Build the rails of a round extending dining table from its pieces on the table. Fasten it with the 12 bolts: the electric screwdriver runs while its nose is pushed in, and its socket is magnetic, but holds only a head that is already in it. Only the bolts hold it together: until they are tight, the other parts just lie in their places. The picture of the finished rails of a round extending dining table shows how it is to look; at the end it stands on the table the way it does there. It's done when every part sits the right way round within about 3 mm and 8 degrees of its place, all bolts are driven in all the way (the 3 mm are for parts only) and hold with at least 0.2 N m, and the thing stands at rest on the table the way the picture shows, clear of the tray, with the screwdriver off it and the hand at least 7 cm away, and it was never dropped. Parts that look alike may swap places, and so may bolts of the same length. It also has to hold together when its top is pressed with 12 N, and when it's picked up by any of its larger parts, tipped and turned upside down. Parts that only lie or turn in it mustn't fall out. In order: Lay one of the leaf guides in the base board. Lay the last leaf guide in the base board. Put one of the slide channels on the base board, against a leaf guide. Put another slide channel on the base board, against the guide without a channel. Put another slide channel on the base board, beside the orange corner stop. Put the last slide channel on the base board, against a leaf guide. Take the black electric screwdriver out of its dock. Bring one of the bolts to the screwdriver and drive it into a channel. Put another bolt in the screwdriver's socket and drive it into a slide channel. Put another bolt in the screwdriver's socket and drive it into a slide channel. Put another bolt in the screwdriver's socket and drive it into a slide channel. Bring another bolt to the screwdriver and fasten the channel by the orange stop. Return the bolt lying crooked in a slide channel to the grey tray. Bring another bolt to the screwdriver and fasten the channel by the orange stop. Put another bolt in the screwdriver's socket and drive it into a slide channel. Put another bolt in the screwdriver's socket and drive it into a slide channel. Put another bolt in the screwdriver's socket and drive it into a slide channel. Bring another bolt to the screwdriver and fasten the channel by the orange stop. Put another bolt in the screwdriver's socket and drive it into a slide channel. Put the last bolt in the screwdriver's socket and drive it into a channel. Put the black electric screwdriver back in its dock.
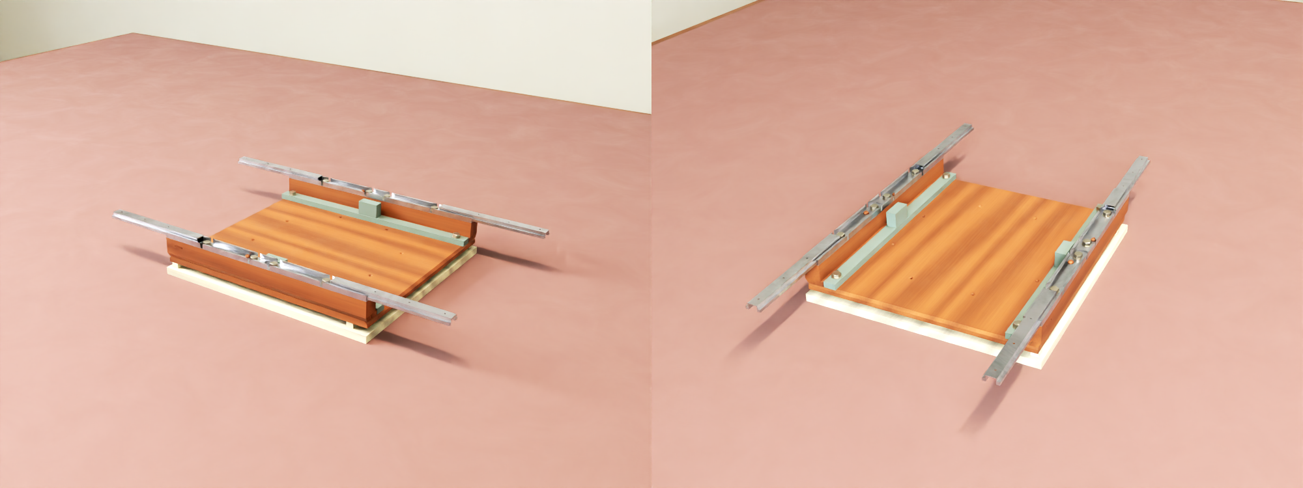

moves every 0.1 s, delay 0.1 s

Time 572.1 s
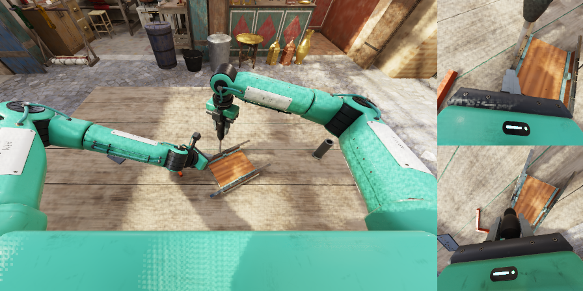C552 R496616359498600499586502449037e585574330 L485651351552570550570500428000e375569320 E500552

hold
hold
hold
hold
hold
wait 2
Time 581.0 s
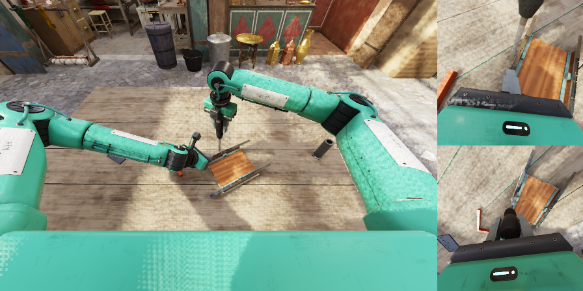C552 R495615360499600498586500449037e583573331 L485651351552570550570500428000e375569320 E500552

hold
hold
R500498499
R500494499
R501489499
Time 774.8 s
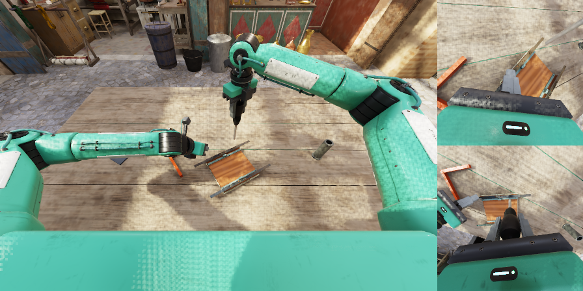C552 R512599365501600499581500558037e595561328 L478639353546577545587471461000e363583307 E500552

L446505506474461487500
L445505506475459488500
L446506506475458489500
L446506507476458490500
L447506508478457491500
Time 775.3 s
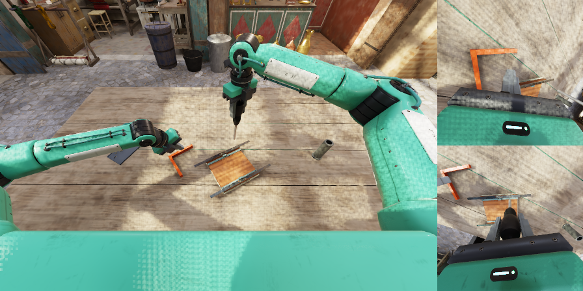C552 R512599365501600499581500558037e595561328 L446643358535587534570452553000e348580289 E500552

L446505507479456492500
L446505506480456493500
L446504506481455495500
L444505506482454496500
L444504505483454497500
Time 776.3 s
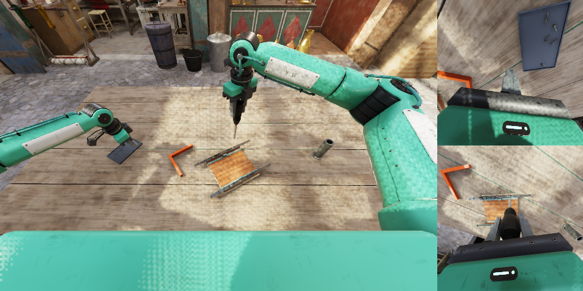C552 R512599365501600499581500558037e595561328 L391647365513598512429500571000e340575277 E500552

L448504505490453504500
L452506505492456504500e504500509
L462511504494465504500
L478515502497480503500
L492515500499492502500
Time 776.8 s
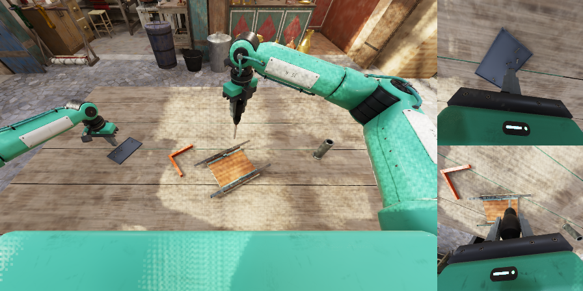C552 R512599365501600499581500558037e595561327 L364652369502600500400502495000e342576280 E500552

L498508499
L501501499
hold
hold
hold
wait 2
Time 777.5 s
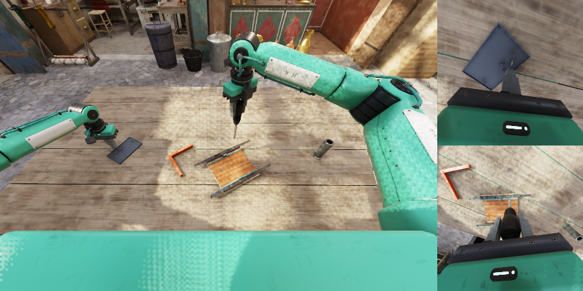C552 R512599365501600499581500558037e595561327 L363655369500600500400500491000e342577280 E500552

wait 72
L502499498500498500500
L508499497500490500500
L514499495500480500500
L521498493500468500500
L524498491500458501500
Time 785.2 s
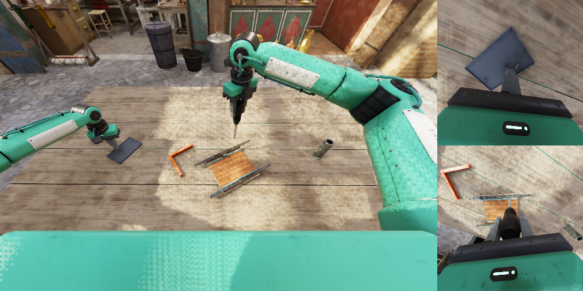C552 R512599365501600499581500558037e595561327 L367655368500600500404500472000e342577280 E500552

L523498490500453501500e501501502
Re499497501 L519499489500451500514
L513498490500450500507e499501498
L507499490500450500500
L501498490501450500500
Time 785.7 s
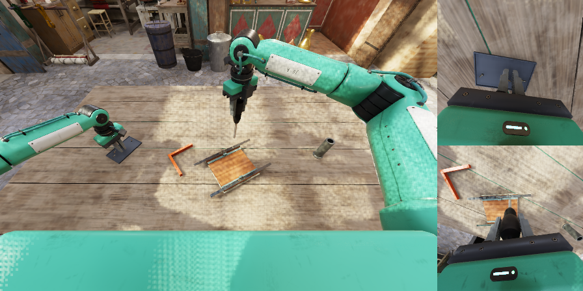C552 R512598365501600499581500558037e595559327 L376654363500600499460499408004e342578279 E500552

R502500498 L496500489500451500505
L490498490500450500500
L485498490500451500505e495495490
L478498490501452500500
L476498491501456500500
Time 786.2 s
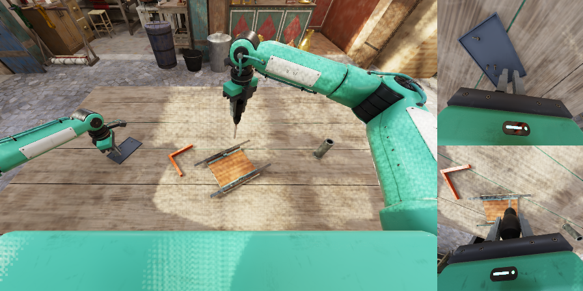C552 R512598365501600499581500558037e595559327 L371655358500600500547500412012e339577274 E500552

L480500492500467500500
L487499495500478500500
L493499497500489500500
L498498499500497500504
hold
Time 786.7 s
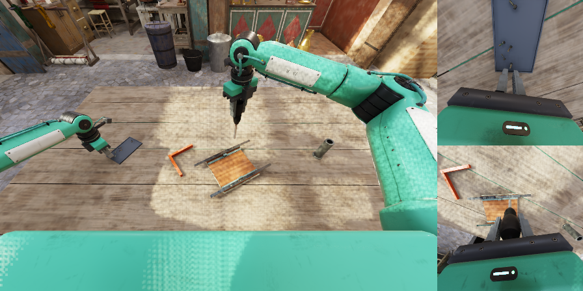C552 R512598365501600499581500558037e595559327 L363655356501600500580499441016e337575269 E500552

hold
L501499499
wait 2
L501498499500500500503
hold
L501499499500500500494
L501499499
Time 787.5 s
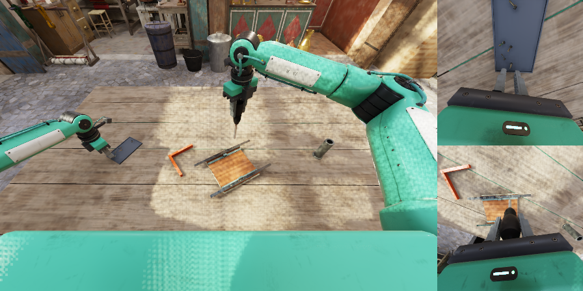C552 R512598365501600499581500558037e595559327 L363655356501600499580499440018e337575269 E500552

hold
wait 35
L501500500501500501503
L503506503501501501500
L505511505500501500495
L505512503500501500500
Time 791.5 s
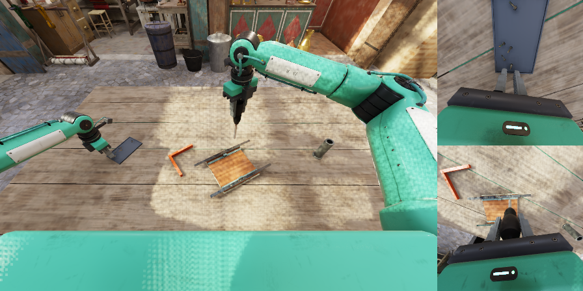C552 R512598365501600499581500558037e595559328 L364657357500600500580500440016e338577271 E500552

L503510501
L501506499
L500502499
L500500499
hold
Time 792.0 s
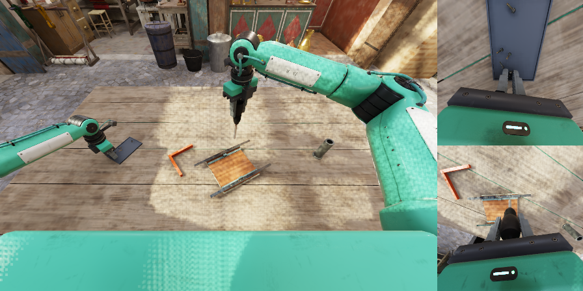C552 R512598365501600499581500558037e595559328 L364661358500600500579500439011e339578272 E500552

L500500499500500500489
hold
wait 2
L501500499
L503499502
L505499505
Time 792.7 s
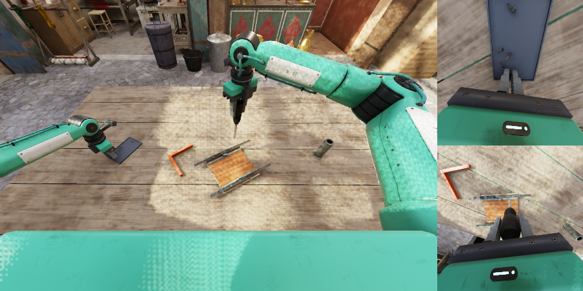C552 R512598365501600499581500558037e595559328 L364661358500600500579500439006e339578272 E500552

L505499504
L503499501500500501514
L501499500500500500504
L500499499
L499500497
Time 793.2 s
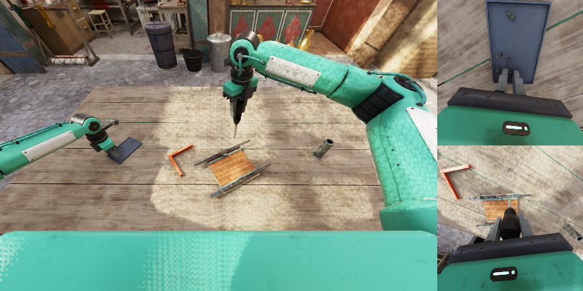C552 R512598365501600499581500558037e595559328 L365661359500600500579500439010e340579274 E500552

L498500494
L496500493
L496500494
hold
L499500497500500501500
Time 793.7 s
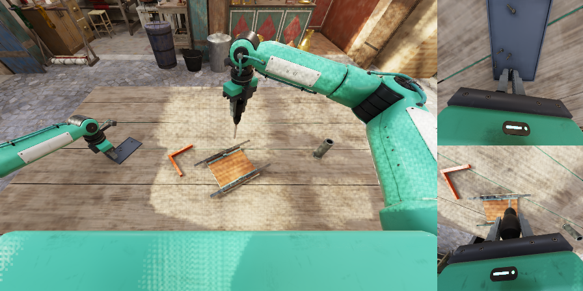C552 R512598365501600499581500558037e595559328 L364661358500600500579500439010e339578272 E500552

hold
L500500498
L500500498500500500490
hold
hold
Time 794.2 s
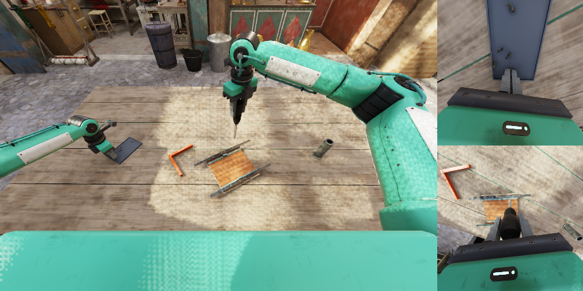C552 R512598365501600499581500558037e595559328 L364661357500600500579500439002e338578272 E500552

hold
hold
hold
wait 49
R500498498500502500500 L500499500
R498498497500509500500 L501490500
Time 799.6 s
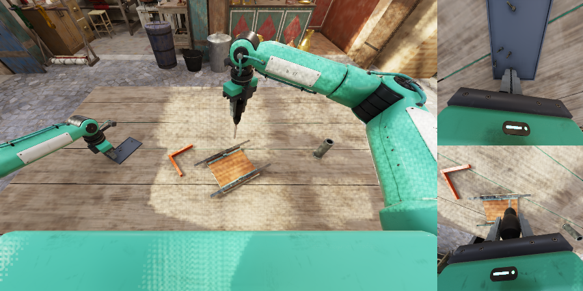C552 R512598365501600499581500558037e595559328 L364661357500600500579500439002e338578272 E500552

R495498496500518500500 L502479500500501500500
R493498495500528500500 L506464500502507500500e497487497
R491497493500535500500e492503503 L513458499504516500500
R490497492500538500500 L524468497507529500500
R490498492500540500500 L533484496510541500500
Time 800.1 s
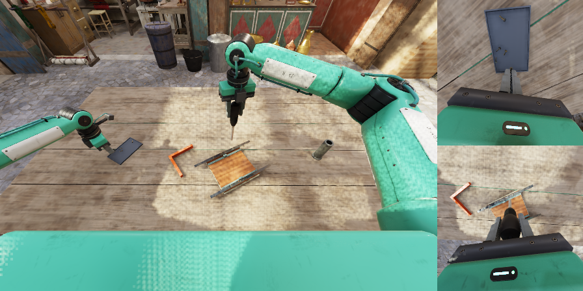C552 R507600362500600498600500509037e592561329 L369647357501600506563504422002e336573268 E500552

R490498493500540500500 L538494497511547502500
R489497493500538500500 L539496497512547503500
R492497494500530500500 L540498496513547505500
R495497496500521501500 L539498494513547507500
R498498497500511501500 L539498494514546509500
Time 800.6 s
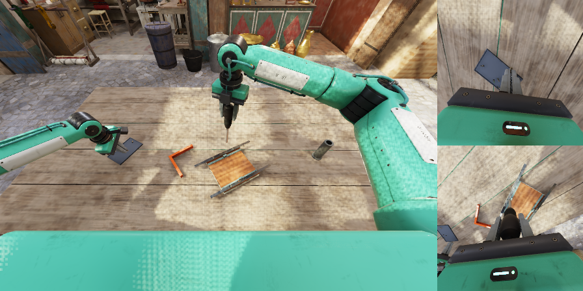C552 R503599360500600498589500455037e590561330 L387646356506597524490524403002e336573265 E500552

R500498498500504500500 L539498495514546511500
L538498495515544513500
L539498495515544515500e502503508
L539497496516543516500
L540495497516543518500
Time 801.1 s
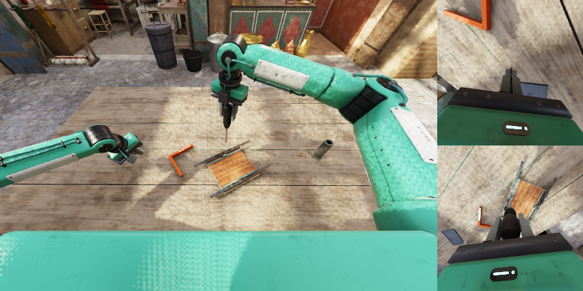C552 R502598360499600498586500449037e589560330 L407645353511590542419533451002e336574266 E500552

L539496496516542520500
L538497496517540521500
L538497495518539523500
L539497495519538525500e510509521
L538497496519537526500
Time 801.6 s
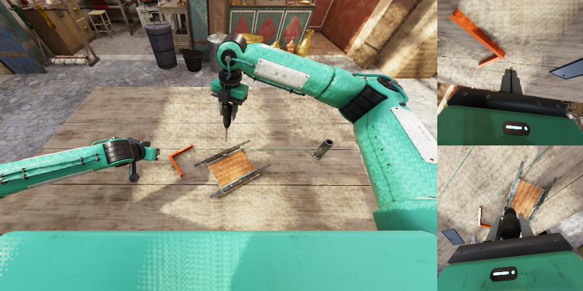C552 R502598360499600498586500449037e589561330 L427643351516579558404499528002e339578272 E500552

L539497497519536528500
L539498496519534529500
L539497495519533530500
L538496495520531532500e522510533
L538495495521530533500
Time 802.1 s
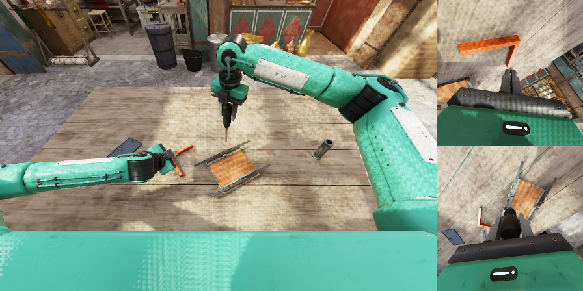C552 R502598360499600498586500449037e589561330 L447642349521566572453442566002e347585285 E500552

L538495495521528534500
L538495495521527535500e532506538
Re500498500 L538496494521525537500
L537496494521523537500
L537496494521521538500
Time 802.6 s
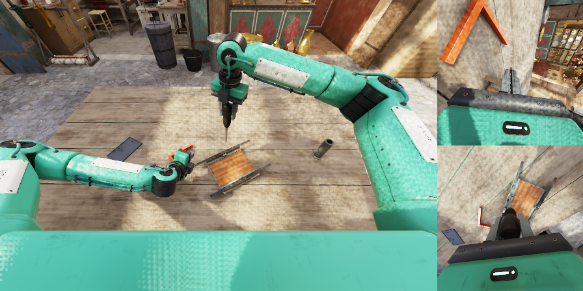C552 R502598360499600498586500449037e589561330 L466640347524548584532414540002e363588304 E500552

L537498494522520539500e550498540
L538497494522518540500
L538496495522516541500
L538495496522514541500e556500526
L537497498522512539500e545512514
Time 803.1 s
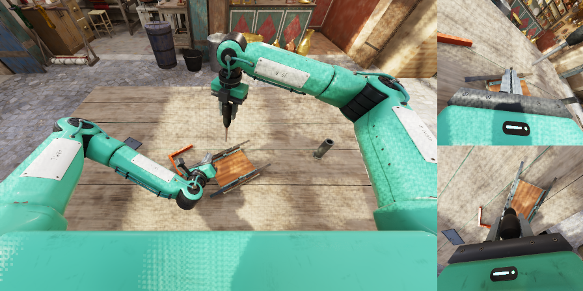C552 R502597359499600498586500449037e588560330 L486638344525530592589455490002e390586324 E500552

L532500507517509532500e534510508
L525502518512506522500
L517503526506503512500
L510505528
L506503524
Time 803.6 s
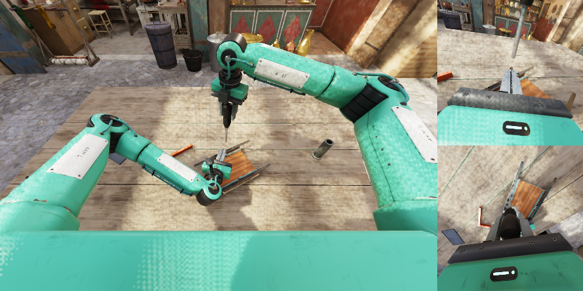C552 R502598359499600498586500449037e588560330 L499640353526518595596500474002e408588330 E500552

L504502516500500500500
L503500509
L502500505
hold
hold
